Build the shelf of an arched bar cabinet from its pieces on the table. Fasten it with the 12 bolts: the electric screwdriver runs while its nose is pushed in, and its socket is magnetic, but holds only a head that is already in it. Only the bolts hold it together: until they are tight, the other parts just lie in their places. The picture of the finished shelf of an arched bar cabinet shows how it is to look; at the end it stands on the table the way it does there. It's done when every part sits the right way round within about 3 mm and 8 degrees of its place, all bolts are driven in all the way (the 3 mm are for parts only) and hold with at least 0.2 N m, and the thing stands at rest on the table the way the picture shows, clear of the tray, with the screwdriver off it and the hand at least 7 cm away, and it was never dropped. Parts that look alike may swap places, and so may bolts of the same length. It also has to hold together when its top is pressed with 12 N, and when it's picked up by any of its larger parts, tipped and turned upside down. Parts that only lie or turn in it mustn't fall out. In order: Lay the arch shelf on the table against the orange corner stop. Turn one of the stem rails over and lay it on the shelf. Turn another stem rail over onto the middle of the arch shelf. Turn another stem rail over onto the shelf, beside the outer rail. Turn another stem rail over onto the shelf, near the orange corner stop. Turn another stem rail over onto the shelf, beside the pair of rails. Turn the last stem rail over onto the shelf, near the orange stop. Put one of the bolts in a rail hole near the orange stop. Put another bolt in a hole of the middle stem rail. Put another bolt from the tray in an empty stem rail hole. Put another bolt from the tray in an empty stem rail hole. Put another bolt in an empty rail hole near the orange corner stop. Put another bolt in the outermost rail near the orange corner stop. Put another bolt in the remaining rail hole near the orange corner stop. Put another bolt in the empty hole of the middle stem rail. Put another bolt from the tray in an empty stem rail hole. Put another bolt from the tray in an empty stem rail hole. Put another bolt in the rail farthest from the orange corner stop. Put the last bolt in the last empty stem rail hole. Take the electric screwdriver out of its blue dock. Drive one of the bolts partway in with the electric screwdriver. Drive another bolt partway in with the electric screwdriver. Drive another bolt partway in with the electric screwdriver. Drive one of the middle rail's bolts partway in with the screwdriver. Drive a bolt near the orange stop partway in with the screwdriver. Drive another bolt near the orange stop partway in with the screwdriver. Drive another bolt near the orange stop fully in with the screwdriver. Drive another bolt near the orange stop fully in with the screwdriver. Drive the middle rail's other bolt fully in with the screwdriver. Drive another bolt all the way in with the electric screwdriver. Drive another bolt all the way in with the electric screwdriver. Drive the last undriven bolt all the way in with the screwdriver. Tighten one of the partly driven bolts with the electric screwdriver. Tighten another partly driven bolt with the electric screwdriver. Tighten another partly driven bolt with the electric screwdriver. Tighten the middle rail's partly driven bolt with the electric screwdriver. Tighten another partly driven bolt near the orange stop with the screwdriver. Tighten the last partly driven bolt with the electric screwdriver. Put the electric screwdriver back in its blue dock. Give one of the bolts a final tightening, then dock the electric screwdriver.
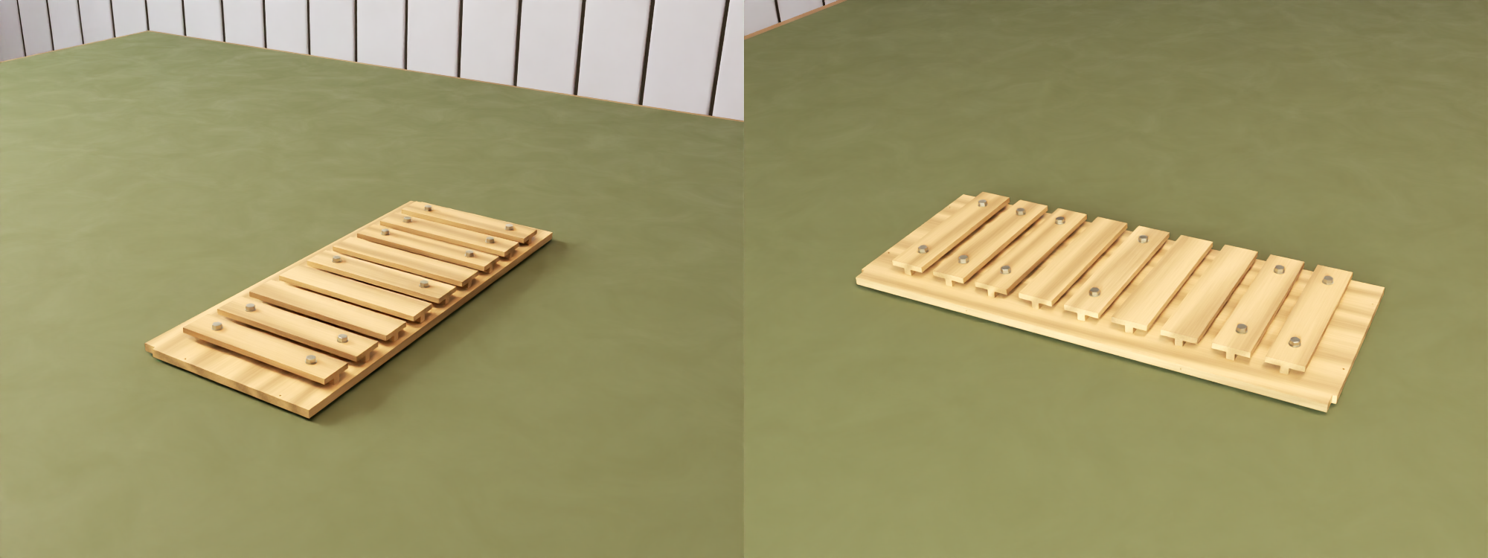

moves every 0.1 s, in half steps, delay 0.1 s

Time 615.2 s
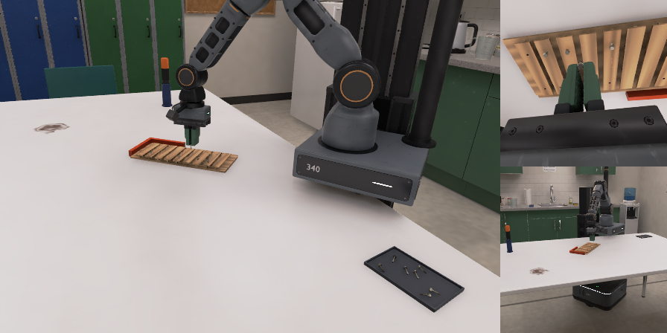C524 R456601518498599490403500523006e514492507

R428502572481504506500
R431502569481504506500
R436502566481504506500
R447502554485504505500
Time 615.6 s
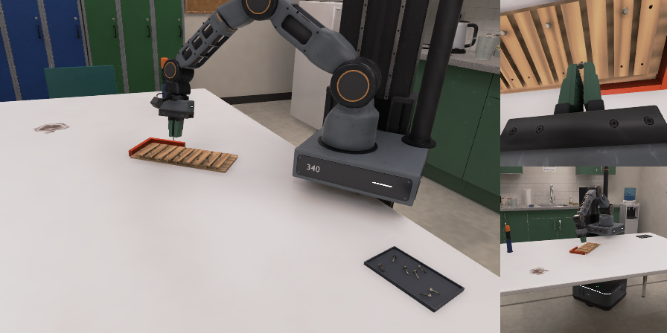C524 R441601533493597475403500526006e507506518

R460502540490504503500
R475506522495502504500
R488512510
R497510503498500501500
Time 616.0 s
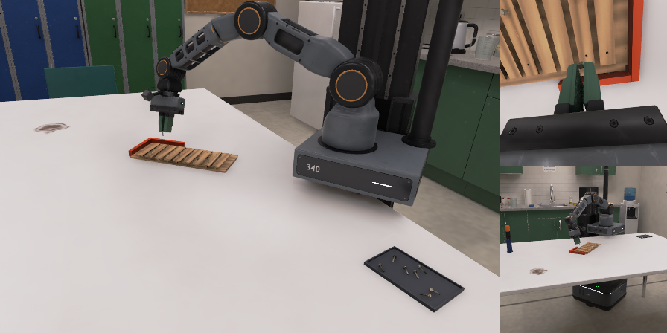C524 R434602541490594468404499527006e504515522

hold
hold
hold
hold
hold
